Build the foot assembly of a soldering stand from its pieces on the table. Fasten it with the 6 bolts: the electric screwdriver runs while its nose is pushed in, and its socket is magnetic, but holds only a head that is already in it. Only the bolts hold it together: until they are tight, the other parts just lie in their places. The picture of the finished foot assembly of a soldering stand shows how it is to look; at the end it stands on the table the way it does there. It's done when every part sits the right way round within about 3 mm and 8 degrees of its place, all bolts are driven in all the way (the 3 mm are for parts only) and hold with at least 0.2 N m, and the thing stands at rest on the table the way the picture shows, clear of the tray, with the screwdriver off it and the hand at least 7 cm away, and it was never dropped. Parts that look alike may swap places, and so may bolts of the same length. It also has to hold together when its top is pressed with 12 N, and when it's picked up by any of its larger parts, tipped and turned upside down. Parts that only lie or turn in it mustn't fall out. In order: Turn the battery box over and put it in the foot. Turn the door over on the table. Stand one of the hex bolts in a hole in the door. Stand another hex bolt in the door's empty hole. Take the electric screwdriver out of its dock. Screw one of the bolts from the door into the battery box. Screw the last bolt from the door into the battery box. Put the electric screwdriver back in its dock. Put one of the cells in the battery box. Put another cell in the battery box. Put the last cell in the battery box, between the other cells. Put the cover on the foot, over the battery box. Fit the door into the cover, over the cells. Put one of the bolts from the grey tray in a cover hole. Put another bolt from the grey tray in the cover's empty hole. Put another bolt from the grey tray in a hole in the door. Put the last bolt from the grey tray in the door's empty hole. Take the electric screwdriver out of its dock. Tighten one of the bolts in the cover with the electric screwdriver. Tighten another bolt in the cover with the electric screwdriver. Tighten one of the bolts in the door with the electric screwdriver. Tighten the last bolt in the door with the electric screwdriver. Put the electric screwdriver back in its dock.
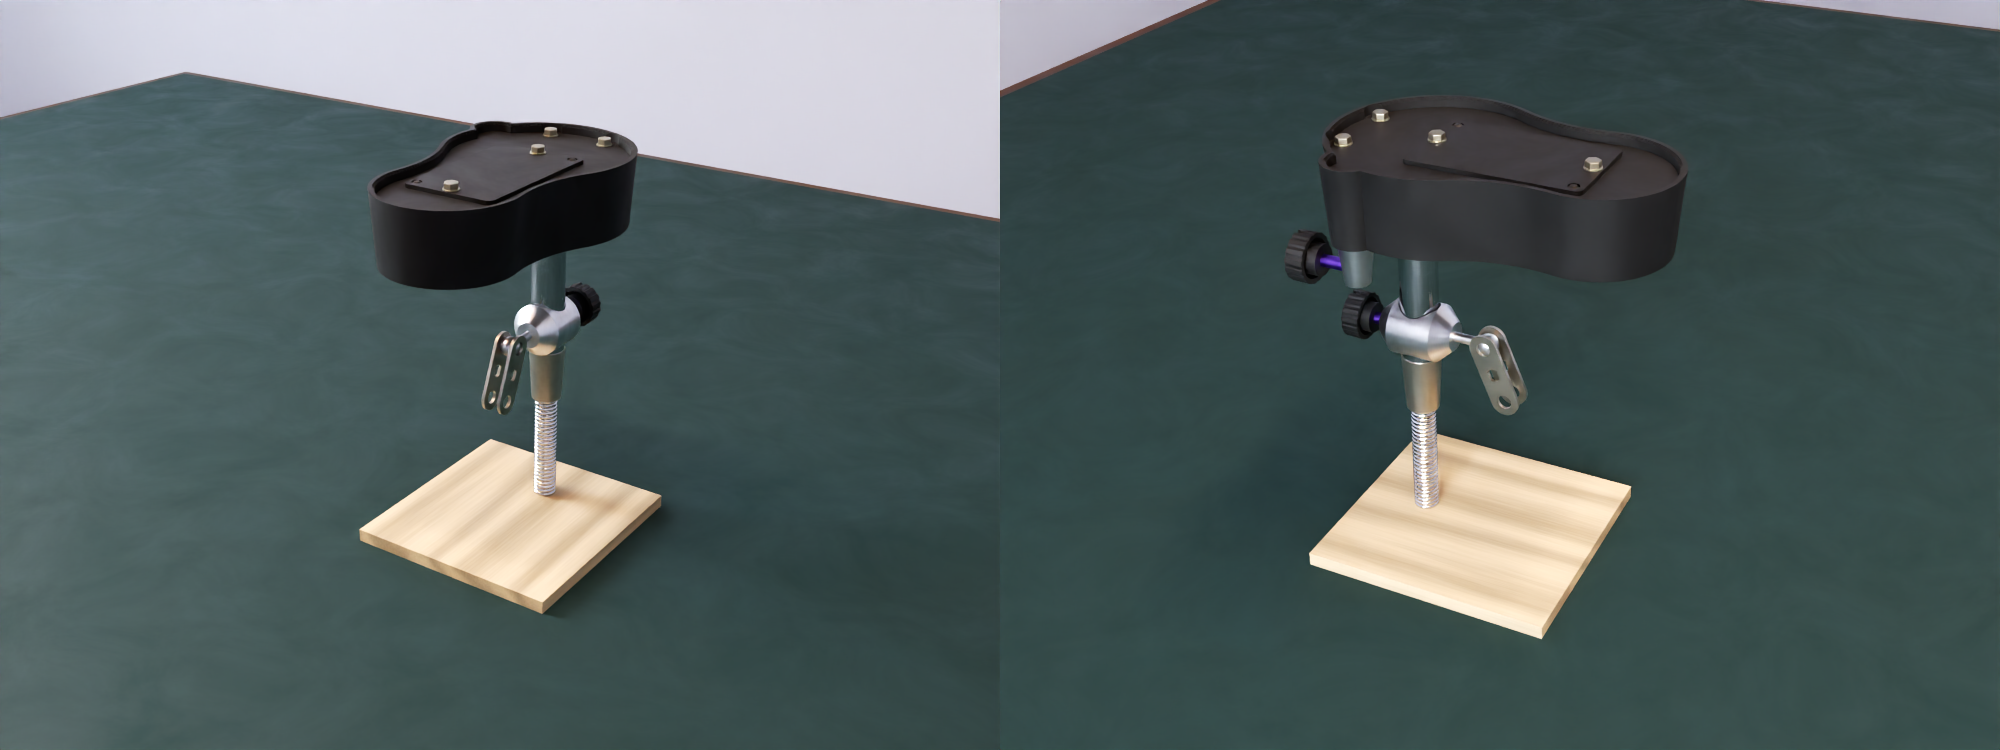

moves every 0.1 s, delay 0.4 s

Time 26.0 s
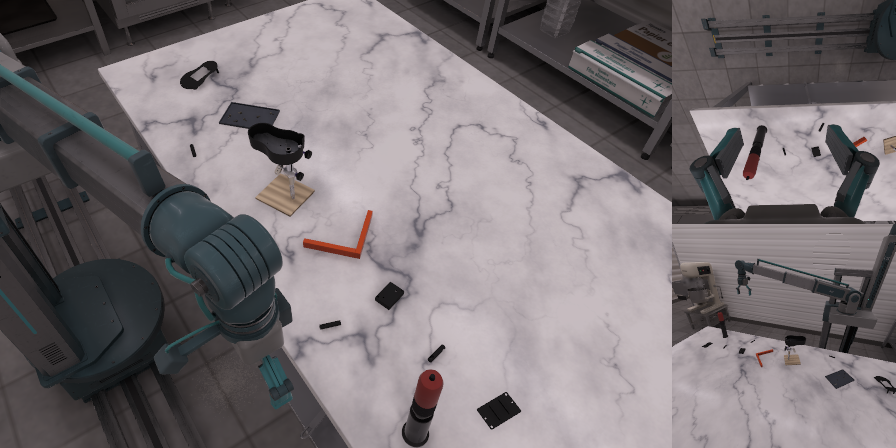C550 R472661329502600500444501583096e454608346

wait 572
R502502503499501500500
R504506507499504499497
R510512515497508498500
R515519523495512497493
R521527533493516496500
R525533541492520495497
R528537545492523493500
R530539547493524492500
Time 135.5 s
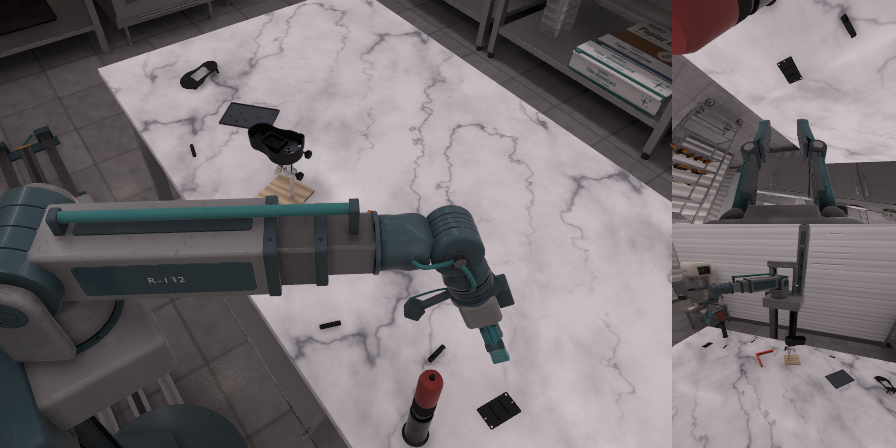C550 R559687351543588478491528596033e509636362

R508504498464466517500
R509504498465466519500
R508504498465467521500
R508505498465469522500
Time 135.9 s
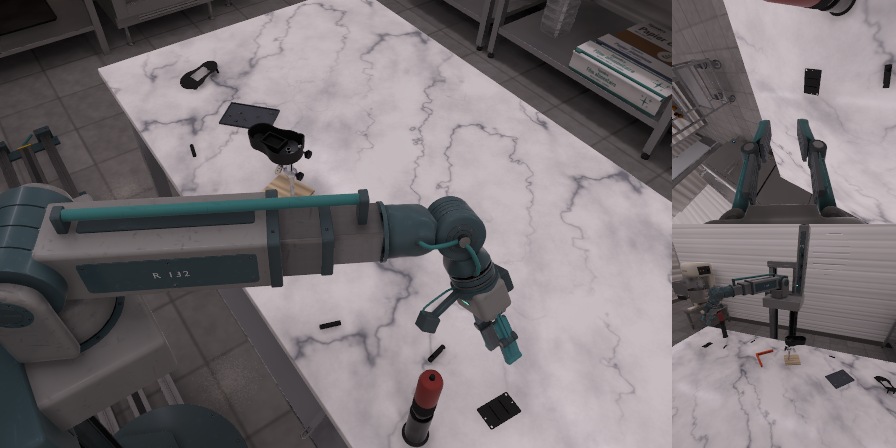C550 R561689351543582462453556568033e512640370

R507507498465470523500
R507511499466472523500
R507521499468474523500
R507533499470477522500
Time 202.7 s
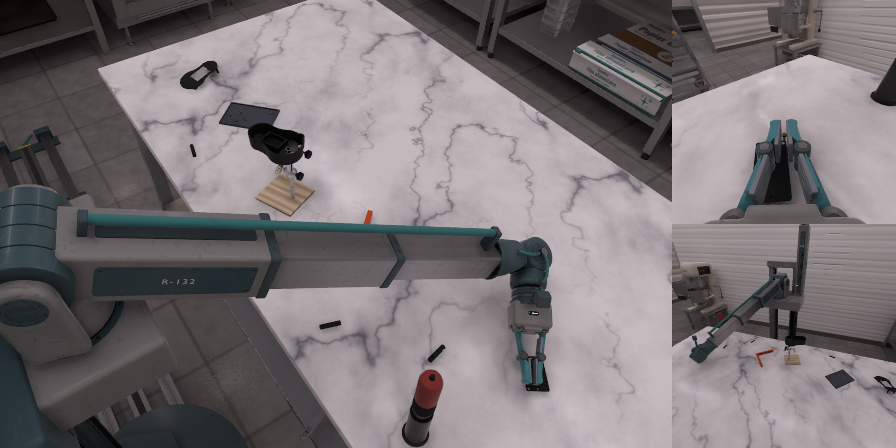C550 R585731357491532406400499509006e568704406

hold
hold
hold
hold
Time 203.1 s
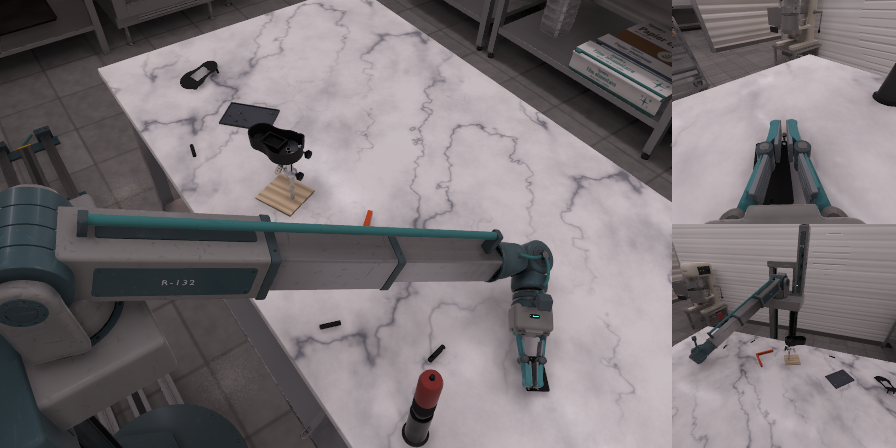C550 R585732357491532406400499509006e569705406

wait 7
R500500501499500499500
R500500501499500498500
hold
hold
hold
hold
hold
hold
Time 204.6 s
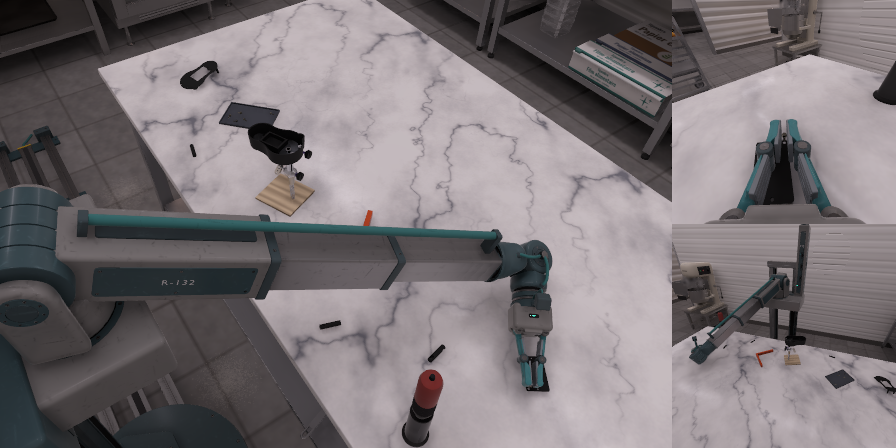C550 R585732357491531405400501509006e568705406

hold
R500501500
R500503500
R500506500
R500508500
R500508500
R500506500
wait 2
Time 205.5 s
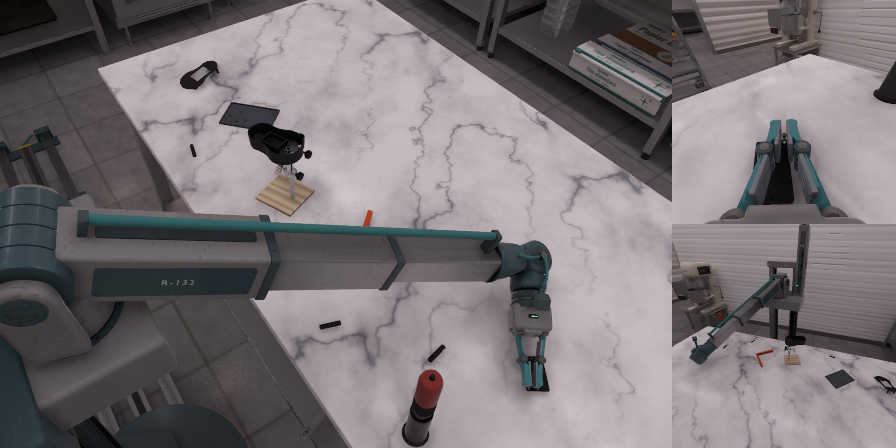C550 R585733357491531405400501509006e568707406

hold
hold
hold
hold
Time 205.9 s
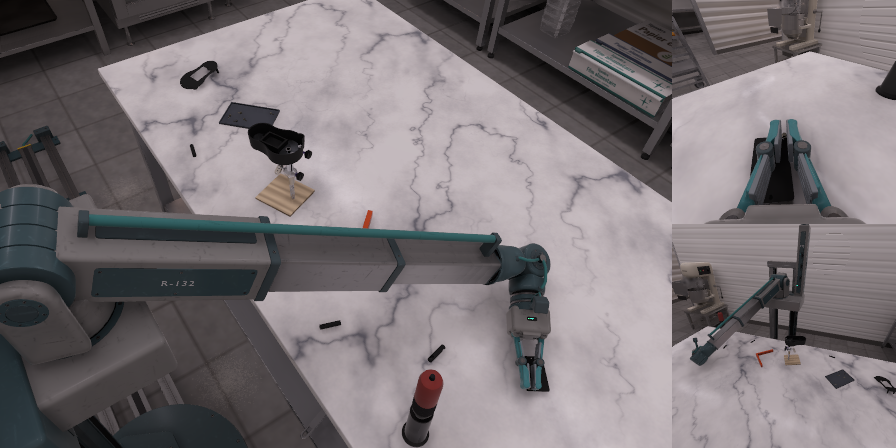C550 R585735357491531405400501509006e568708406

hold
R500500500500500500515
R500500500500500500507
hold
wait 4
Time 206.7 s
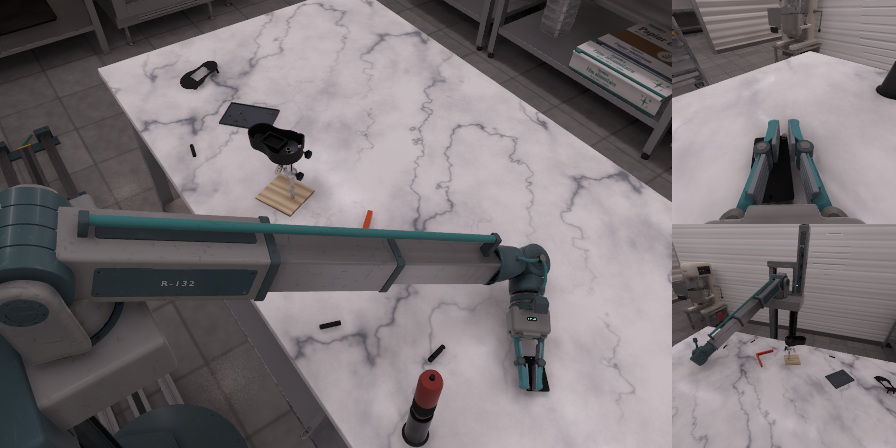C550 R585735357491531405400501509013e568708406

hold
hold
hold
hold
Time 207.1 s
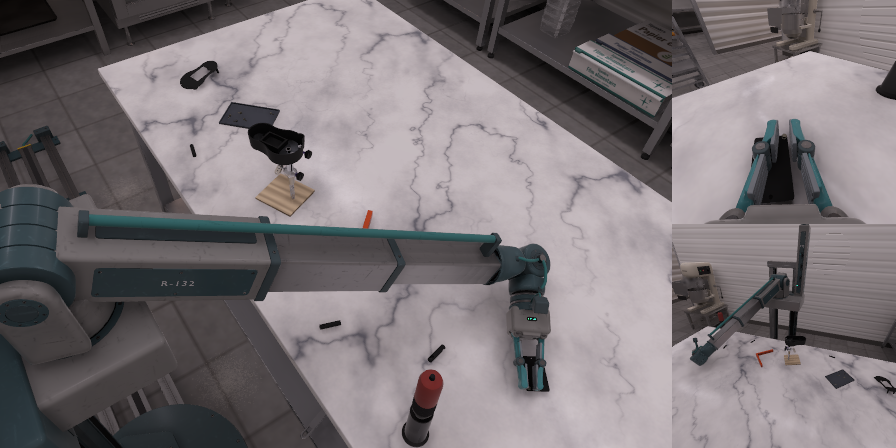C550 R585735357491531405400501509013e568708406

hold
hold
hold
hold
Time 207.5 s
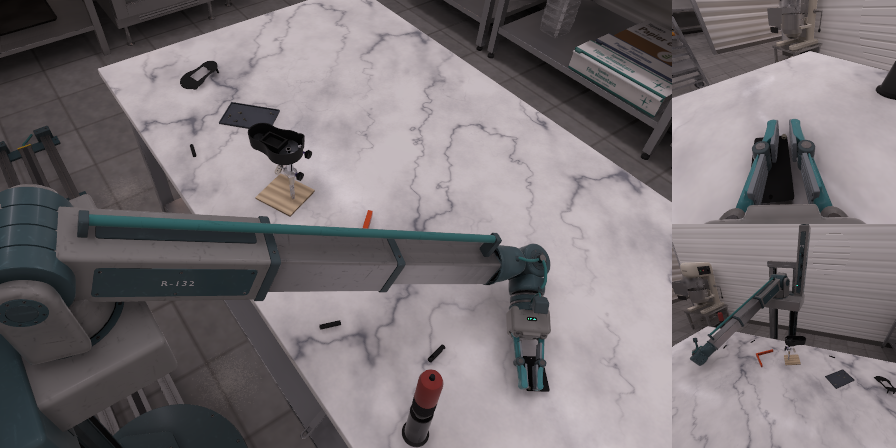C550 R585735357491531405400501509013e568708406

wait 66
R500499500
R500498500
R500494500
R500491500
R499489503
R496488507501499500500
R492490517503497500500
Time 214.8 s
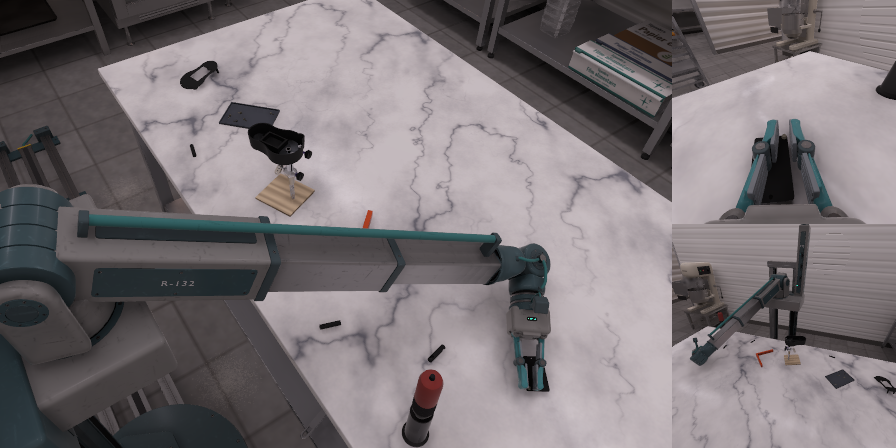C550 R585735357491531405400501509013e568707406

R486491528505495499500
R480494542507493499500
R474496553508491499500
R469498561509490499500
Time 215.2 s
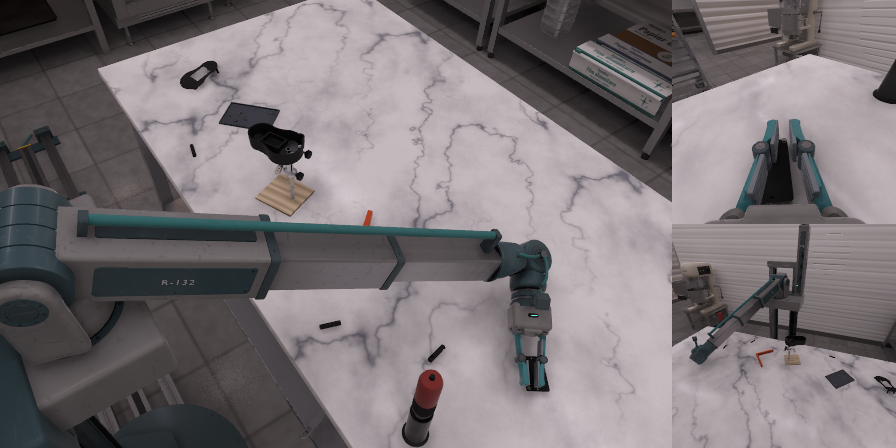C550 R585731358492531405400501509013e567704407

R466499564510489500500
R465499566510489500500
R465499566510488500500
R466500566511488500500
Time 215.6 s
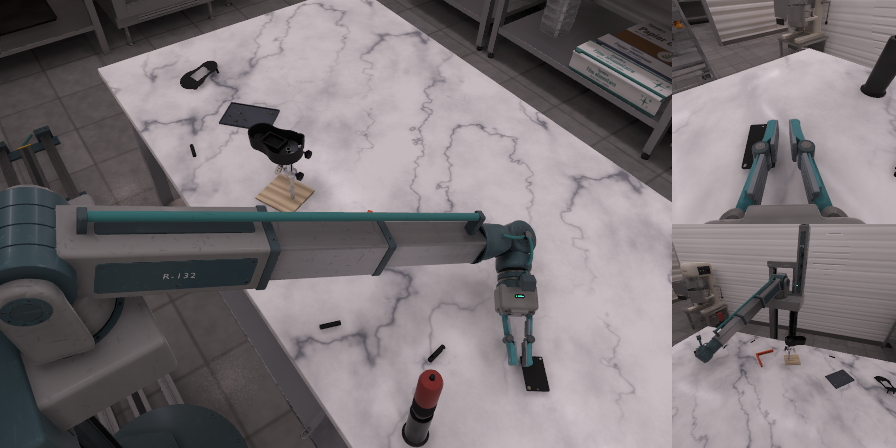C550 R579730371499538408400501502013e556698419

R466501565511488501503
R466501565511488502500
R465501566510488502500
R465502566510488502497
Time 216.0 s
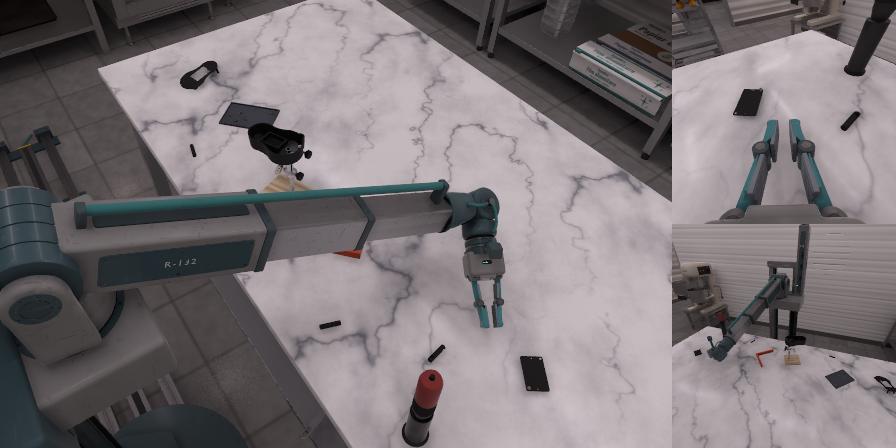C550 R568729394512549413401502488013e540693433

R465502565510488502500
R466502565511488503500
R466501565511488503500
R465500565511488503500
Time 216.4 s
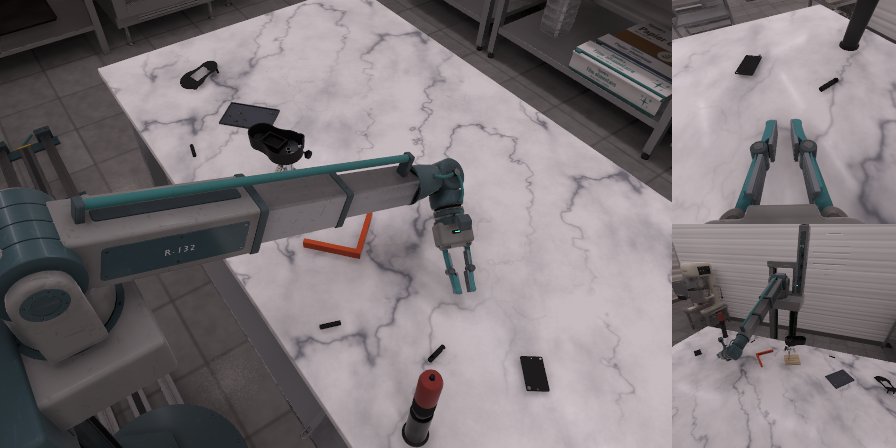C550 R559730411520557420403502477016e525688447

R464499565510488504500
R464498565510488504500
R465497566510488504503
R465498565510488505503
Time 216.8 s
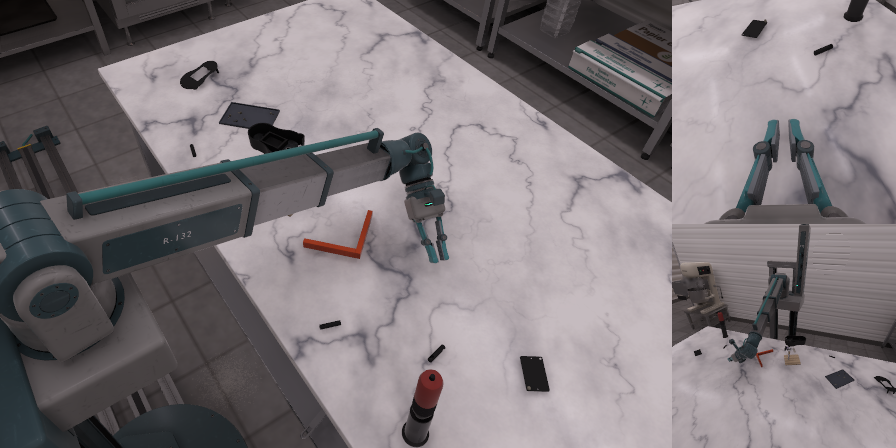C550 R548730432528566430406503465012e512684459

R465499564509488505503
R462500563509488505496
R459500562509489506500
R454501560509489506500
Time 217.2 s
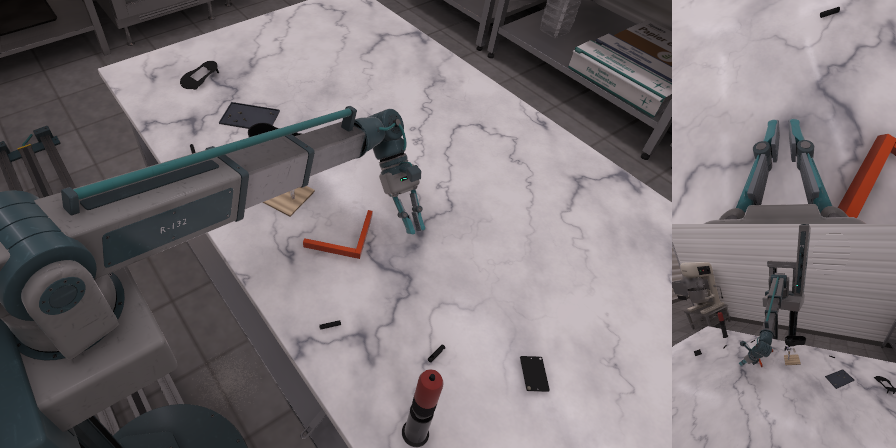C550 R538730452534573441411504454014e500680471

R451501557509489507500
R447502554509489507500
R445501551509489507500
R444501550509489507500
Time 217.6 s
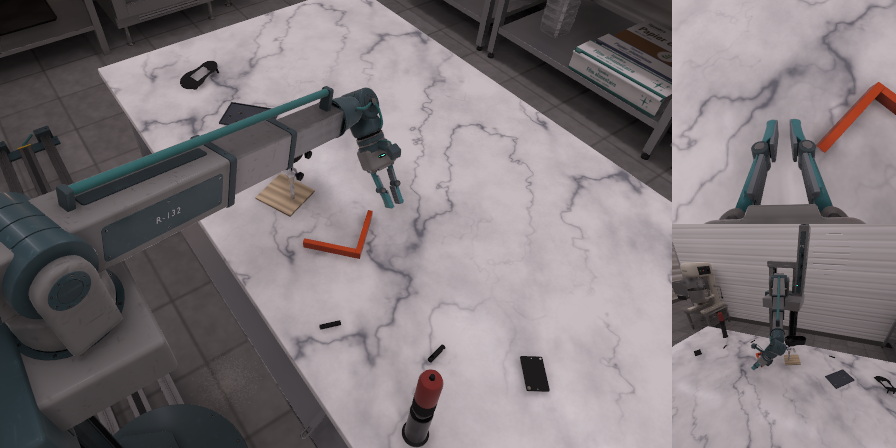C550 R526730471536580453418504444010e489676482

R444500550508489508500
R444500550508489508500
R445499550508489508500
R445499550508489508500
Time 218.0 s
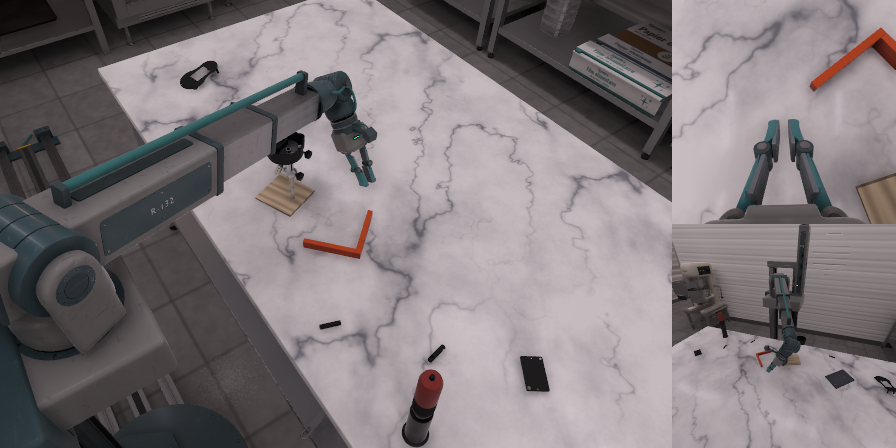C550 R510730488536587465424504435010e475673490

R445499549507489509500
R445499549507489509500
R444499549506490510500
R445499548506490510500
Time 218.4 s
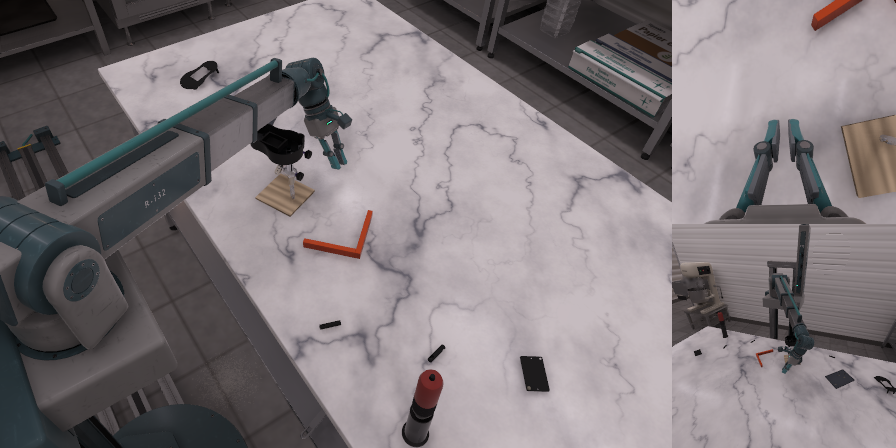C550 R491730506531592477433505426010e462671497

R446499549506491510500
R446500549506491510500
R445500550505491510500
R444500549505491510500
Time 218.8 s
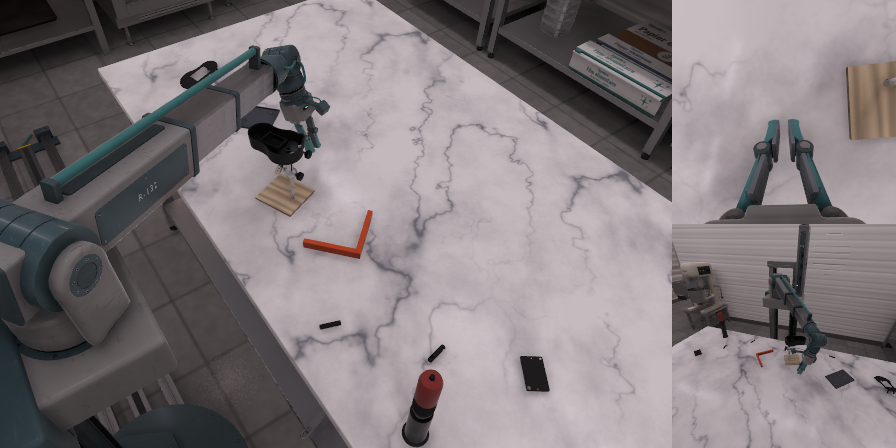C550 R476730519526596486440504420010e451669506

R443499549505491510500
R443499548504492510500
R444499547504492510500
R449502544503493510500
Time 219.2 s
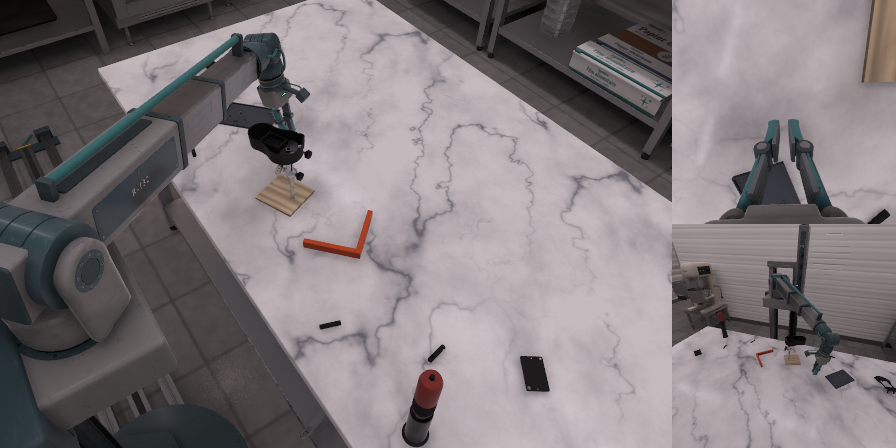C550 R459730534517598493448503415010e441667517

R455505539503494509500
R465509530502495507500
R475512521502497505500
R486513513
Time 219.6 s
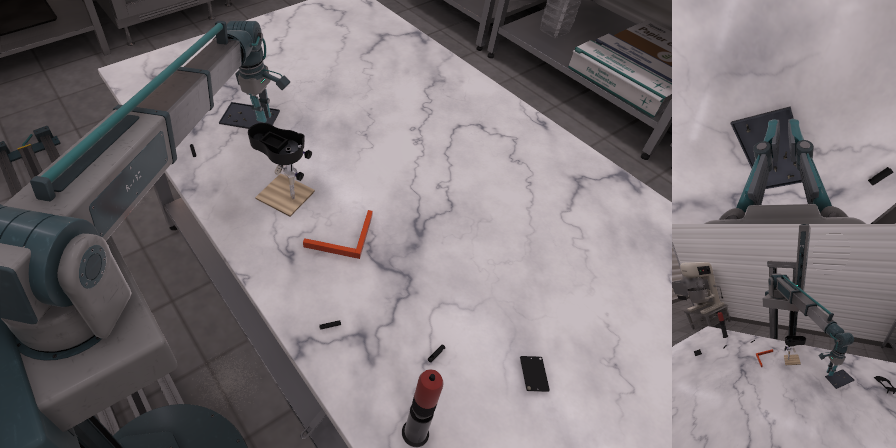C550 R442729549507600499456502410010e432667528

R493511507
R497508504
R499505502
R500503501
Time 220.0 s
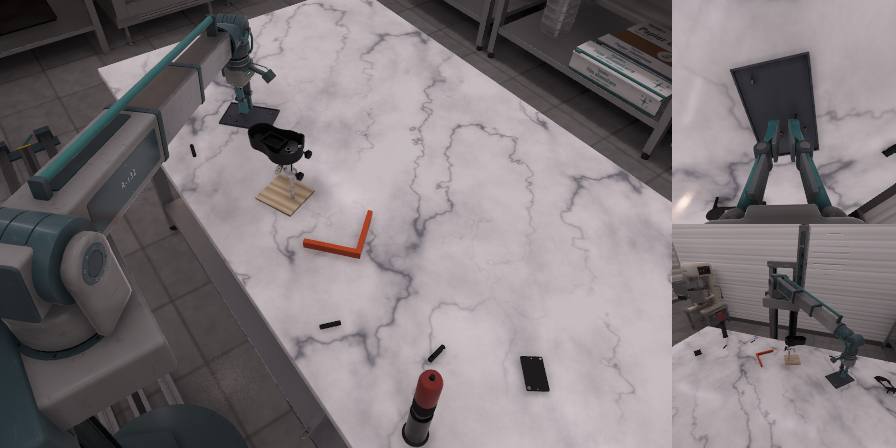C550 R431732559500600501460501408010e427669535

hold
hold
hold
hold
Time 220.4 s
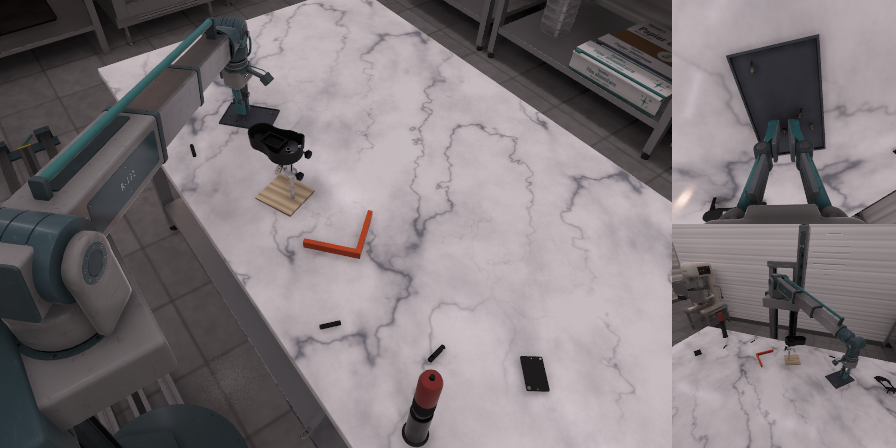C550 R430735560499600502460501408010e426671535

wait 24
R500500500500499500500
R500500500500495500500
R500501500500490500500
R500502501500488500500
R500502501500489500500
R500502501500492500500
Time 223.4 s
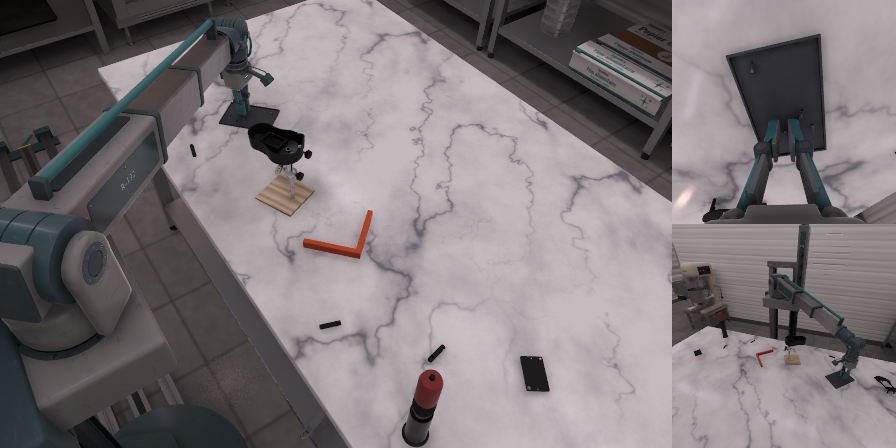C550 R430735560499600502461501408010e427671535

hold
R500501500
hold
hold
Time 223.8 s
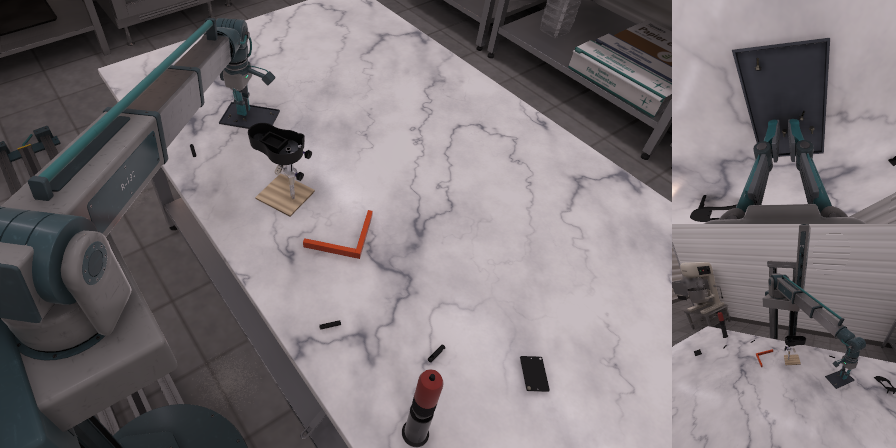C550 R430735560499600501471501404010e427672536

hold
hold
hold
hold
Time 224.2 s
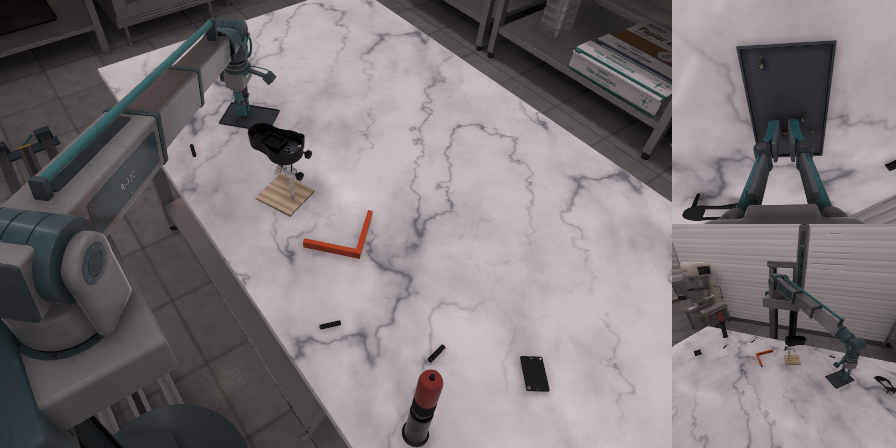C550 R430736560499600501474501404010e427672536

hold
hold
R500500500499500500500
R499500500
R499500500498501500500
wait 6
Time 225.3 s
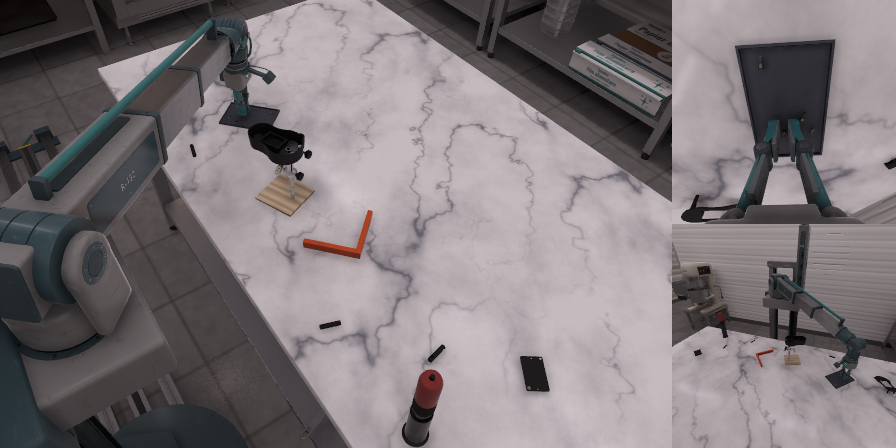C550 R430736560499600500473499404010e426672537

hold
R500502500
R500504500
R500506500
R500507500
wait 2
R500500500
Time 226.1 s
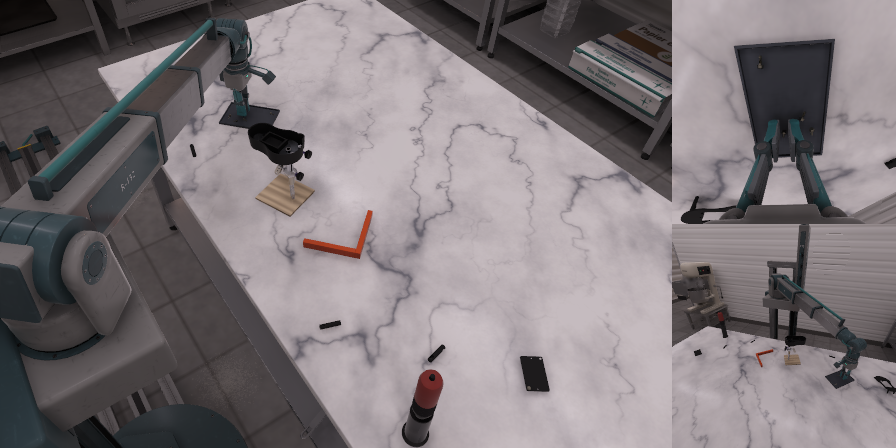C550 R430736560499600500473499404010e426673537

hold
hold
hold
hold
R500500500500500500489
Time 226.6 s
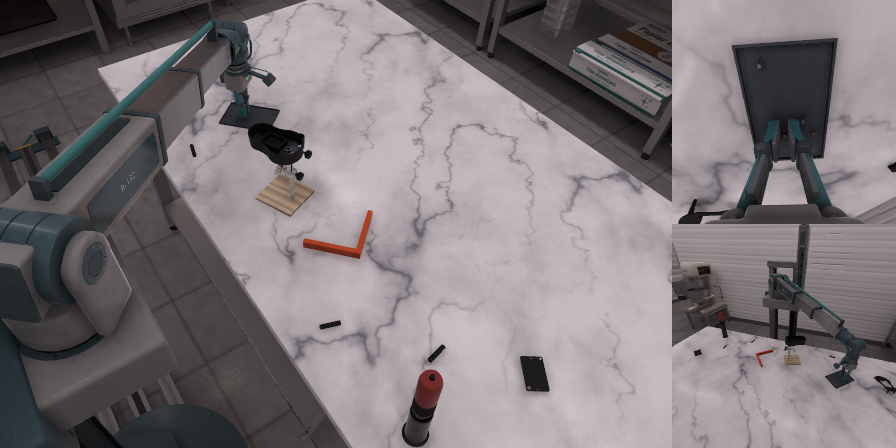C550 R430737560499600500473499404010e426674537

hold
hold
hold
hold
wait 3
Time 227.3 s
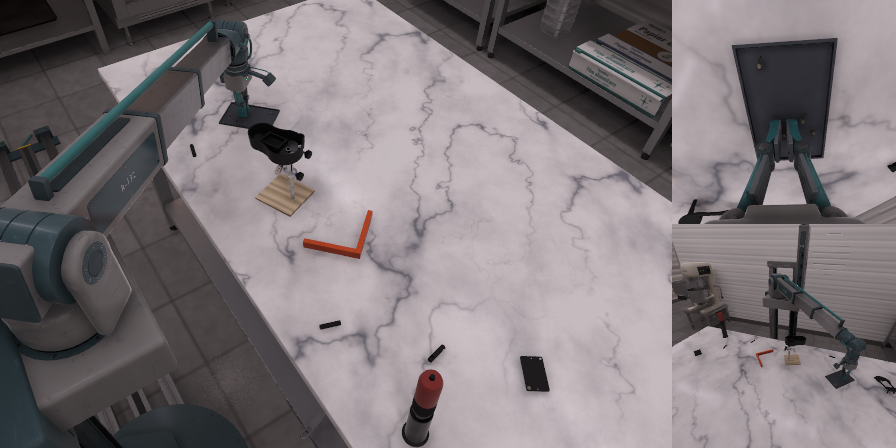C550 R430737560499600500473499404006e426674537

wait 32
R500498500
R500496500
R500493499
R500491499
R502488498
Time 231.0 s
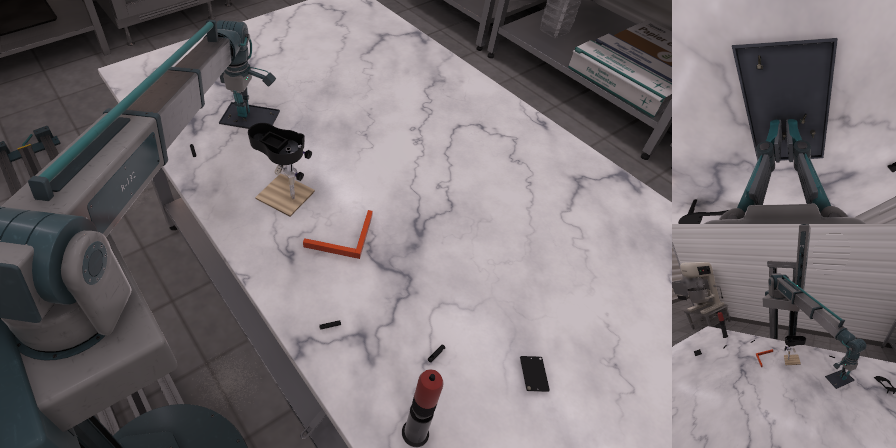C550 R430737560499600500473499404006e426674537

R507487495501500499500
R515488489501501497500
R525489481502502495500
R537491472503503493500
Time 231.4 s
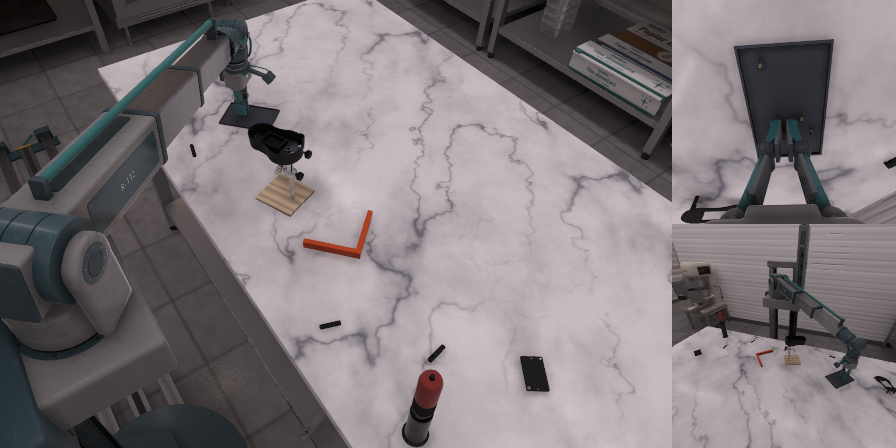C550 R430735560499600500473499404006e426671536

R547492464504503491500
R555493457504504490500
R557493454503504489500
R559493453503504488500
